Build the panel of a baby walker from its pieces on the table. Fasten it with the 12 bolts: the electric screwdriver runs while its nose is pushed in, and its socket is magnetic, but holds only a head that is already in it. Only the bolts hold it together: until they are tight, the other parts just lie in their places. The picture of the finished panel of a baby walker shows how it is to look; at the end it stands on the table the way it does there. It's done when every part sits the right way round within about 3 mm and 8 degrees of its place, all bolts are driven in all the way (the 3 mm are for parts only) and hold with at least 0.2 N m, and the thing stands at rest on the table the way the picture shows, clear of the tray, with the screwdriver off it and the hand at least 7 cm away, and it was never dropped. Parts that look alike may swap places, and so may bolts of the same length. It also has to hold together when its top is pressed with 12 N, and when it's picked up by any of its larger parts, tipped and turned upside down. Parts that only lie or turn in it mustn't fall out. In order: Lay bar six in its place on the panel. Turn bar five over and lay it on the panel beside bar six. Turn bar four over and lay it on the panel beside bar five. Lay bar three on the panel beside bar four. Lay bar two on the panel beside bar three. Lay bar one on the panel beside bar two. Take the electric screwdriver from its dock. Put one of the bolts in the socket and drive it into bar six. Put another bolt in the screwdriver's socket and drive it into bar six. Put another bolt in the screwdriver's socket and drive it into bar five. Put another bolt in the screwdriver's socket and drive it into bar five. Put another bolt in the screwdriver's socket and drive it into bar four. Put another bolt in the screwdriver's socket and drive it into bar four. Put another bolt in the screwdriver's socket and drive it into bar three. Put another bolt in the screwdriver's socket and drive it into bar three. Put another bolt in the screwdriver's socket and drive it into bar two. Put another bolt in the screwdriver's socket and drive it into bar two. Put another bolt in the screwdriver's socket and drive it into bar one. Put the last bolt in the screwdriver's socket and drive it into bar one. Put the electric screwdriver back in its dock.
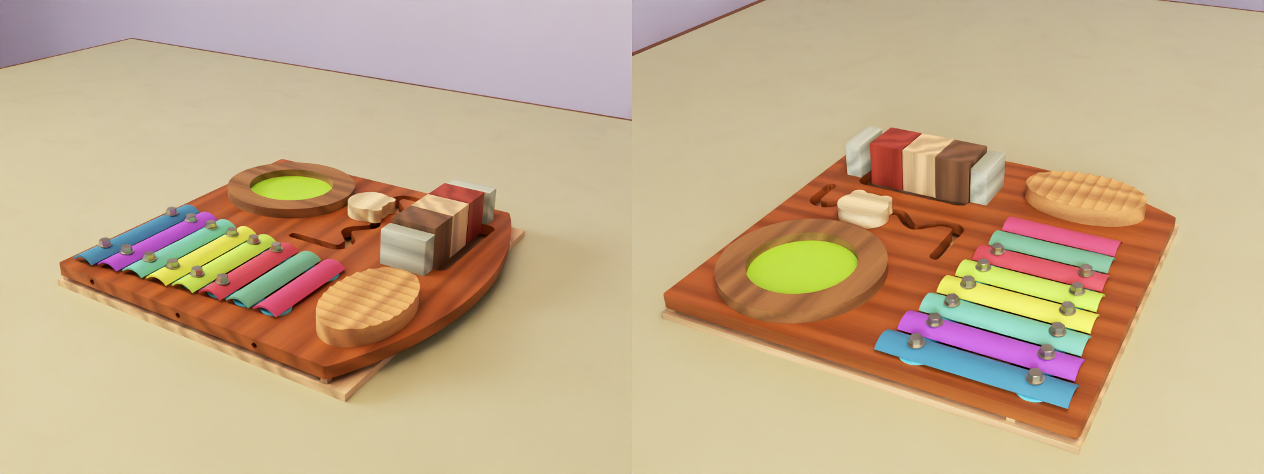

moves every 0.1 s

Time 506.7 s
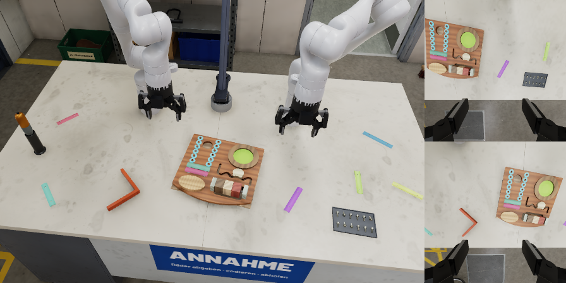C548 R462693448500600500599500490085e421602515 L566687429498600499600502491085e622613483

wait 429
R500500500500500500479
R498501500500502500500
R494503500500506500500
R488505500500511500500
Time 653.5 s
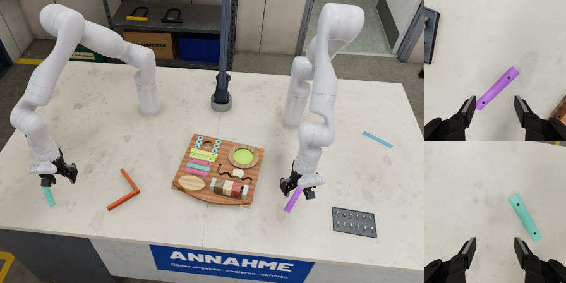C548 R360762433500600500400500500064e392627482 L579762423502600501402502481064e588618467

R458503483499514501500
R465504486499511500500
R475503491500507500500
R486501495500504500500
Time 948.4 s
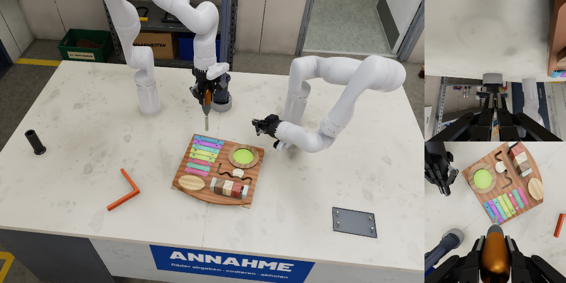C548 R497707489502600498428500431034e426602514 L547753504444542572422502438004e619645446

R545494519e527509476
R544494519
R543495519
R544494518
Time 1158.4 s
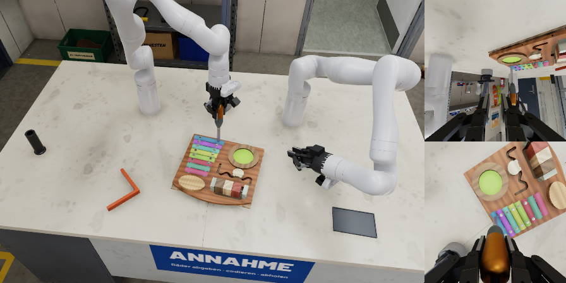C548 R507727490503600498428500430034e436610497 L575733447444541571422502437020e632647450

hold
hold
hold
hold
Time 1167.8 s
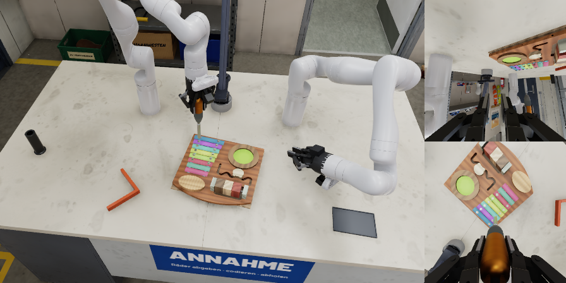C548 R486710478501600500412501452034e421603512 L575733447444541571422502437020e632647450

R450494478502516501500
R450495479501516501500e484496518
R449495480501515501500
R449495483501515501500
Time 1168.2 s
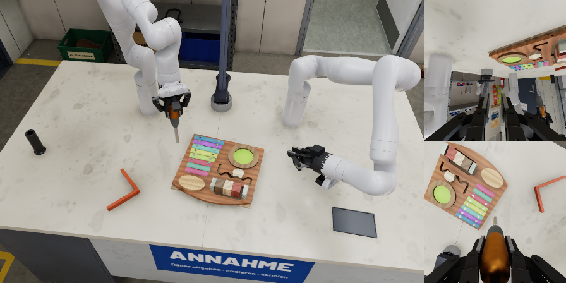C548 R464708470501600502404501473034e414601520 L575733447444541572422502437020e632647450

R449495485501515501500
R449495487501515500500
R447495488501514500500
R446494490501514500500
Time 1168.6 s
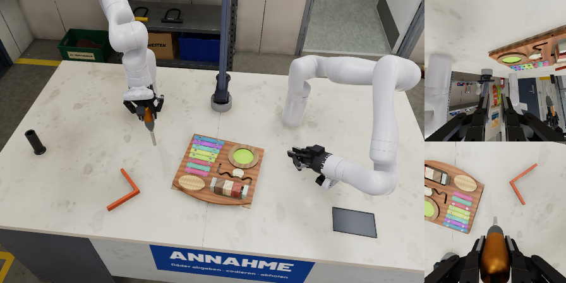C548 R445706465502600503400502492034e411600528 L575733447444541571422502437020e632647450

R446494491500514501500
R446494492500514501500e491500508
R446495494500514500500
R446495495500514500500
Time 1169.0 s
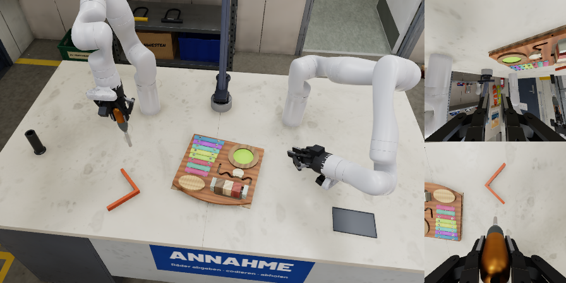C548 R420704461502600502401502515034e408600532 L575733447444541571422502437020e632647450

R446495497500514500500
R445495499500513501500
R445495501500513501500
R446494502500513500500
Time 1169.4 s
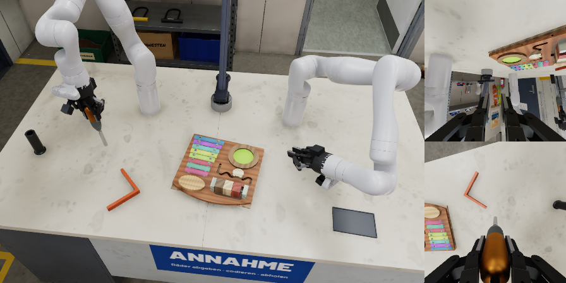C548 R397702460502600502406502534034e404601533 L575733447444541571422502437020e632647450

R446495503500513500500
R447495504500513501500e483504501
R448495507499513501500
R447494509499513501500
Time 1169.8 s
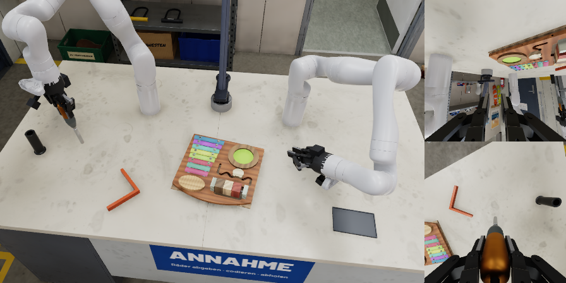C548 R374700462502600501415502552034e398602533 L575733447444541571422502437020e632647450

R446494511499513501500
R448495512500513501500
R448495513499513502500
R449495515499513502500e482506503
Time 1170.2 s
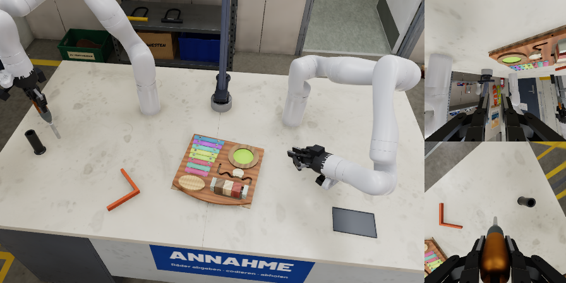C548 R352698467501600499426501567034e391604533 L575733447444541571422502437020e632647450

R450494517499513502500
R450494519499513501500
R450494519499513502500
R453496521500512502500
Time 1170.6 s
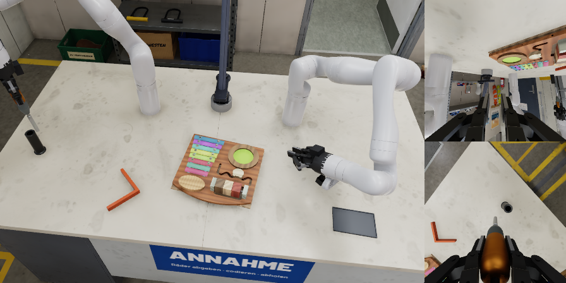C548 R330696475499600498440501580034e384607534 L575733447444541571422502437020e632647450

R460499519500511502500
R471509515500508502500
R484519508500504501500
R494525502e492504503
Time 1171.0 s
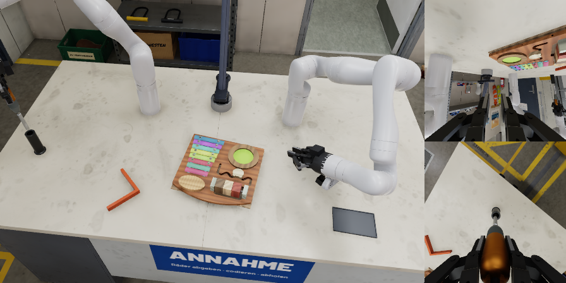C548 R320701480497600498448500586034e378610535 L575733447444541571422502437020e632647450

R498527501500501501500
R500531500
R501535499
R501537499
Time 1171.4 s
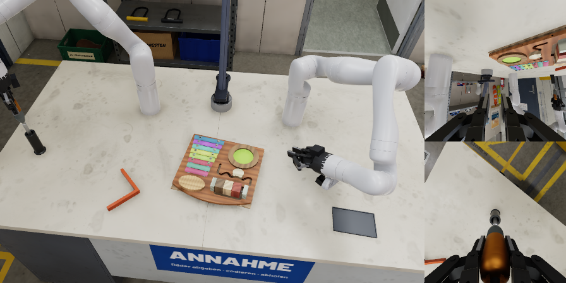C548 R319715480496600498449500586034e375612535 L575733447444541572422502437020e632647450

R501537499
R501533500
R500525500
R500517500
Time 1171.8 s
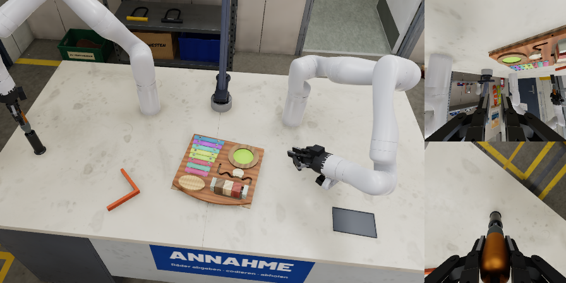C548 R319729480496600498449500586034e371615533 L575733447444541571422502437020e632647450

R500512500
R500507500e495503502
R500506500500500500526
R500504500
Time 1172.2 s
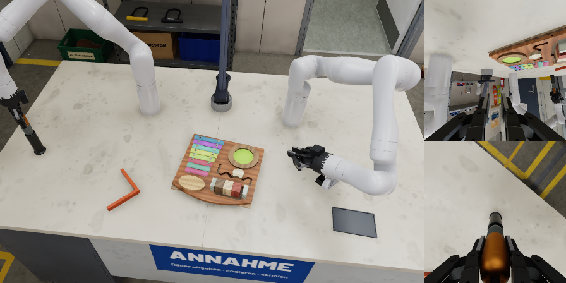C548 R319732480496600498449500586035e369616533 L575733447444541571422502437020e632647450

hold
hold
hold
hold
R500499501
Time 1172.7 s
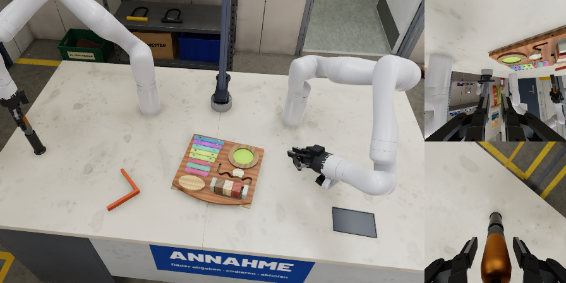C548 R319733480496600498449500586060e368616533 L575733447444541572422502437020e632647450

R500495501
R500487500
R500477499
R500469499
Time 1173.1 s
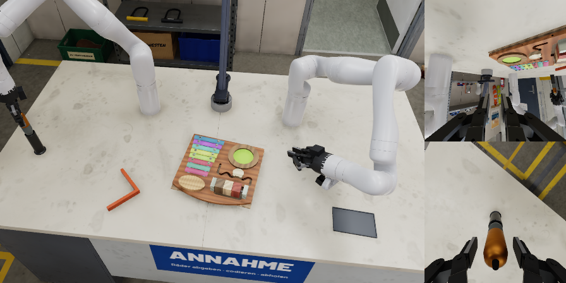C548 R319726480496600498449500586060e370615534 L575733447444541572422502437020e632647450

R500465500
R499467500
R499476500
R500486500
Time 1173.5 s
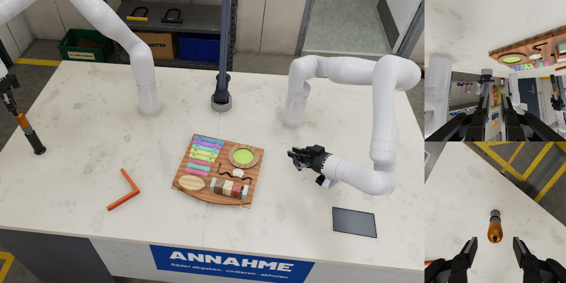C548 R319714480496600498449500586060e375612535 L575733447444541571422502437020e632647450

R501495500
hold
hold
hold
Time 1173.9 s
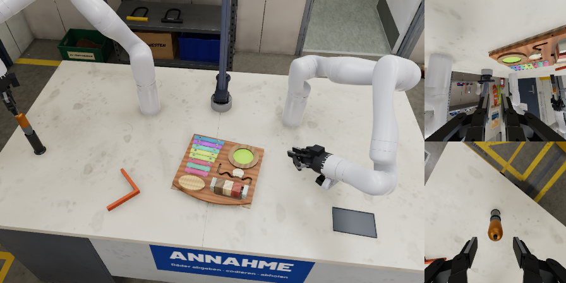C548 R319713480496600498449500586060e375612535 L575733447444541572422502437020e632647450

R500500500
hold
hold
hold
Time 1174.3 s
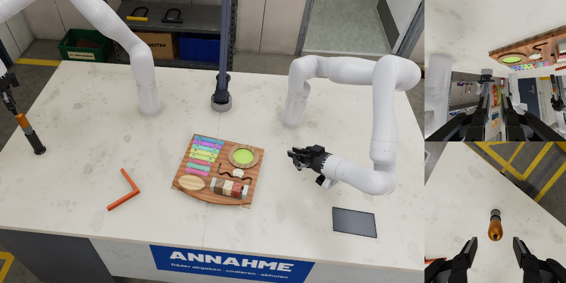C548 R319713480496600498449500586060e375612535 L575733447444541572422502437020e632647450

hold
hold
hold
hold
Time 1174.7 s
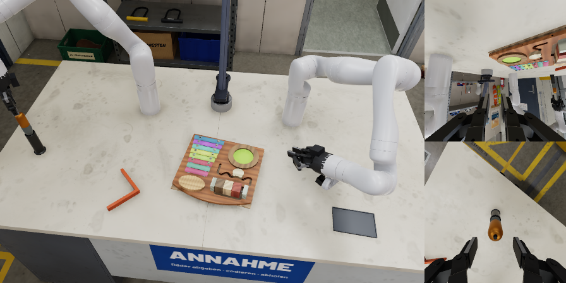C548 R319713480496600498449500586060e375612535 L575733447444541572422502437020e632647450

done
